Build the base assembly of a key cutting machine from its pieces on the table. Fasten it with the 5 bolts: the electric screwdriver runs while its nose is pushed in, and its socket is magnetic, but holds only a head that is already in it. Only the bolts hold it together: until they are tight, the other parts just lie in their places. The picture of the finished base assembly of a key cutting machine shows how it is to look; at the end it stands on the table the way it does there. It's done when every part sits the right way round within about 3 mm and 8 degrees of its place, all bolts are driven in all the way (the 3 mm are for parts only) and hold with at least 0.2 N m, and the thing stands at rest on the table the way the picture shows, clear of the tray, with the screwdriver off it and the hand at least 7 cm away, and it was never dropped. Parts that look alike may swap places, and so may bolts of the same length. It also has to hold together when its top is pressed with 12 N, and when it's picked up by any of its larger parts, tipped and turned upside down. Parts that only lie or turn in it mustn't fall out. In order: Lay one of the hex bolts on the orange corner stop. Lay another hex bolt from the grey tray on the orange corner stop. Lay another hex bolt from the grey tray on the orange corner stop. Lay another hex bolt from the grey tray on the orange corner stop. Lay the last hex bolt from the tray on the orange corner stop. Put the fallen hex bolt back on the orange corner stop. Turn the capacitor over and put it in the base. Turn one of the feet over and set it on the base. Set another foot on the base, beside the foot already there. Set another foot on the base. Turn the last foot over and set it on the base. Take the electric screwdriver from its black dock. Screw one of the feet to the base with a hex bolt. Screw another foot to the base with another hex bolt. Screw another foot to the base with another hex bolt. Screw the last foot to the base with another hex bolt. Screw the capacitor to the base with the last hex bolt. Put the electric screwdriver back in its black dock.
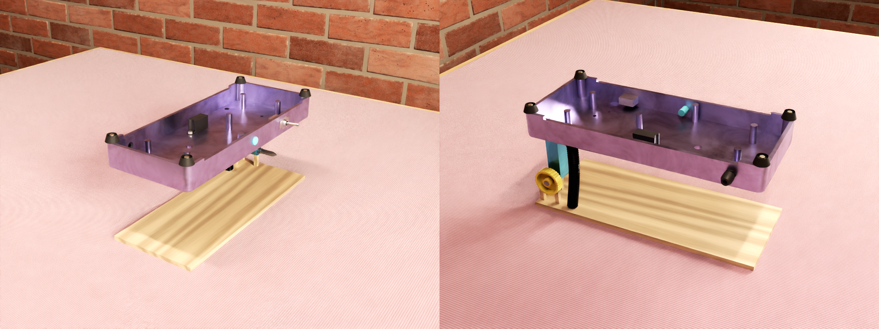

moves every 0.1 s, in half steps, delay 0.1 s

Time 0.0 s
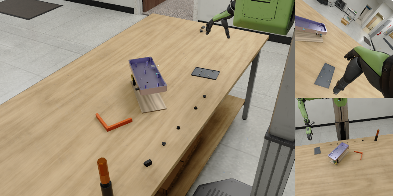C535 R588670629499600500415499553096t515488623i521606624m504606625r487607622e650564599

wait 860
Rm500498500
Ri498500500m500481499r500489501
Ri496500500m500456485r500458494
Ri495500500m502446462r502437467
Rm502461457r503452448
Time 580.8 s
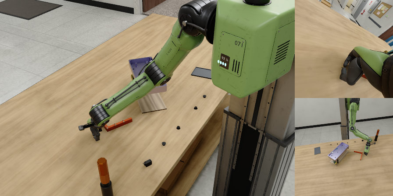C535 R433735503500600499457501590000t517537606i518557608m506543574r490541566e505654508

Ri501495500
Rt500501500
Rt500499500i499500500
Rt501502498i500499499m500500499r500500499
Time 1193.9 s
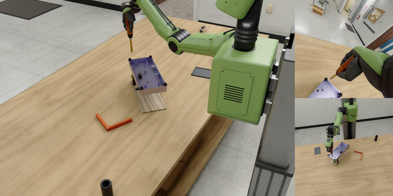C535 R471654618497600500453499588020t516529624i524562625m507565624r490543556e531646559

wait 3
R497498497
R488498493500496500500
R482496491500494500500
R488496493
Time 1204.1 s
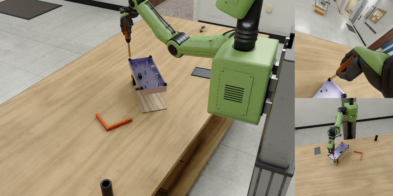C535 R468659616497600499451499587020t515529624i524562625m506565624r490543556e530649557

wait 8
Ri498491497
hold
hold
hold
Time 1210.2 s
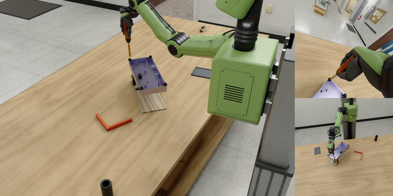C535 R468659616497600499451499587020t515528624i524562625m506565624r490543556e530649557

hold
hold
hold
hold
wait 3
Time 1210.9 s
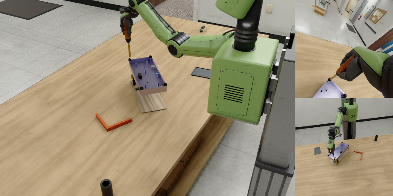C535 R468659616497600499451499587020t515528624i524562625m506565624r490543556e530649557

hold
R501498498
R500498496501502503500
hold
hold
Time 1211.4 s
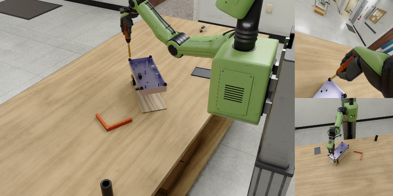C535 R468659616496600500452498588020t515528624i524562625m506565624r490543556e530649557

R501500498
hold
R501502498
hold
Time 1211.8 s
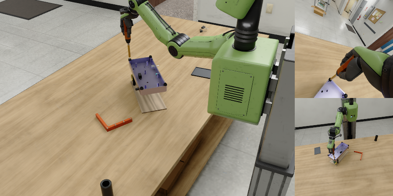C535 R468659615496600500452498588020t515528624i524562625m506565624r490543556e530650557

R501500498
R501502498500502500500
hold
R501504498
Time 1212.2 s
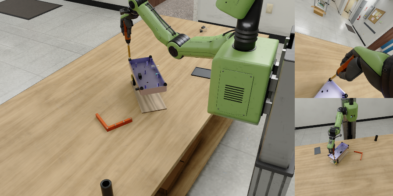C535 R468660615495600500453498588020t515528624i524562625m506565624r490543556e530650557

hold
R500498500500500500500
hold
hold
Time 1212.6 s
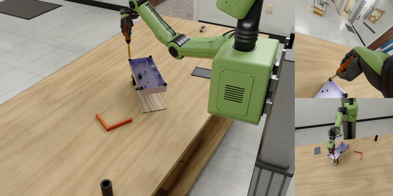C535 R468660615495600500453498588020t515528624i524562625m506565624r490543556e531651557

hold
hold
hold
hold
hold
hold
hold
hold
hold
hold
hold
hold
hold
Ri498490497
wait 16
Rm501490496
hold
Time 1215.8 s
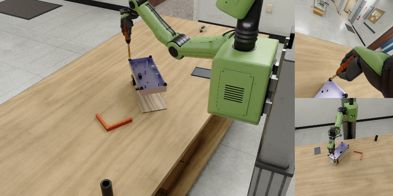C535 R468660615495600500453498588020t515528624i524562625m506565624r490543556e531651557

hold
hold
R500502500m499490496
hold
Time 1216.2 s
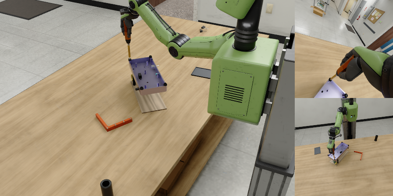C535 R468660615495600500453498588020t515528624i524562625m507565624r490543556e531651557

R499504497
hold
R499506497498500499500t503521494
hold
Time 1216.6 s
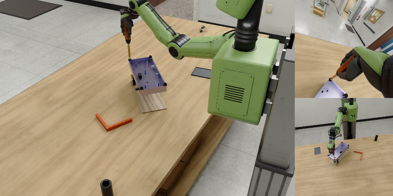C535 R468660615495600500453497588020t515528624i524562625m506565624r490543556e531651557

R500498500500500500500
hold
hold
Rt501520493
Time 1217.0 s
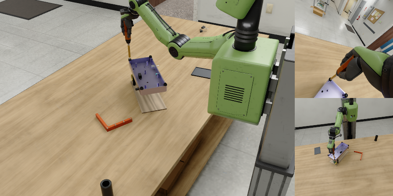C535 R468660615495600500453497588020t516528625i524562625m506565624r490543556e531651557

hold
R498500499
hold
hold
hold
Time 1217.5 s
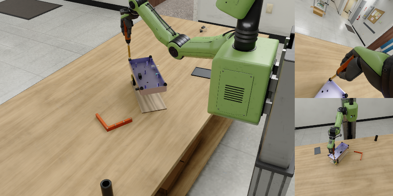C535 R468660615495600500453497588020t515528624i524562625m506565624r490543556e531651557

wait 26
R499498497498500499500
R501494498
R500492500
hold
R500494500
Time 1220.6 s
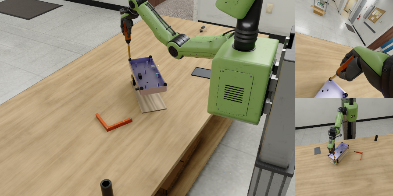C535 R468659615496600499453498588020t515528624i524562625m506565624r490543556e530650557

hold
hold
hold
hold
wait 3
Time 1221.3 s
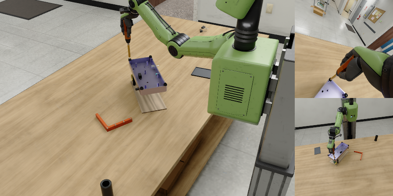C535 R468659615495600499453498588020t515528624i524562625m506565624r490543556e530650557

hold
hold
hold
hold
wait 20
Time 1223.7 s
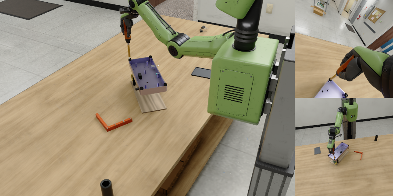C535 R468659615495600499453498588020t515528624i524562625m506565624r490543556e530650557

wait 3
R502496501
R502496501502500501500
hold
hold
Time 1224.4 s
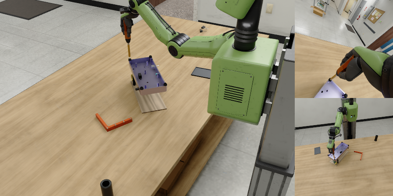C535 R468659615495600500453498588020t515528624i524562625m506565624r490543556e530650557

hold
hold
hold
hold
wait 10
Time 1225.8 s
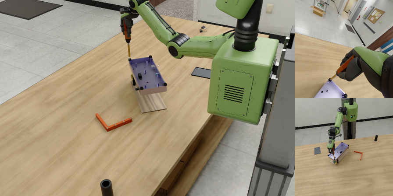C535 R468659615495600500453498588020t515528624i524562625m506565624r490543556e530650557

hold
hold
hold
hold
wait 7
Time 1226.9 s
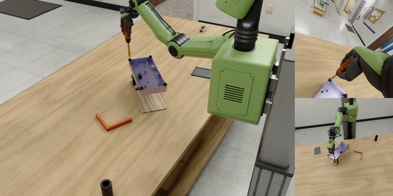C535 R468659615495600500453498588020t515528624i524562625m506565624r490543556e530650557

hold
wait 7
R500498500
R500500500
R501500498
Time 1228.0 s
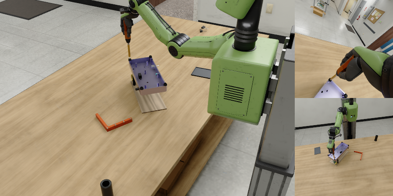C535 R468659616495600500453498588020t515528624i524562625m506565624r490543556e530650557

R501502498
Rt501520494
R501502498
hold
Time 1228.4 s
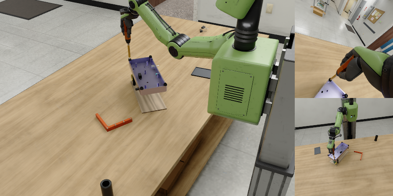C535 R468660616495600500453497588020t515528624i524562625m506565624r490543556e531651557

R501500498
R501500496
hold
R501500498
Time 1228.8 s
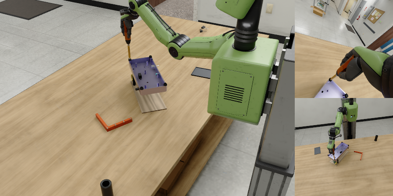C535 R468660615495600500453497588020t515528624i524562625m506565624r490543556e531651557

hold
R501500498
hold
hold
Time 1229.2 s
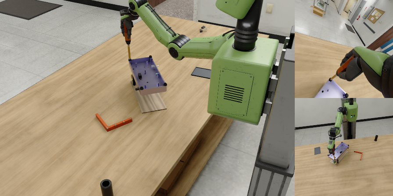C535 R468661615495600500453497588020t515528624i524562625m506565624r490543556e531652557

hold
R500498500
R502500501
hold
